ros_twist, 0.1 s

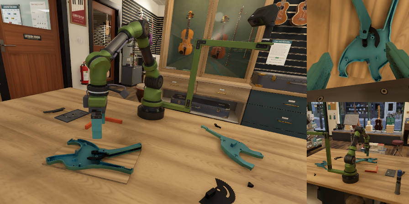R 456 -18 113, 0 0 -100, 84 54 0, 94. Camera 854 318 388, -89 -32 -31, -37 93 9

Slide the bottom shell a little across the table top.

twist: {linear: {x: 0.081, y: 0.088, z: -0.096}, angular: {x: 0.02, y: -0.01, z: -0.39}}
gripper: {position: 0.094}
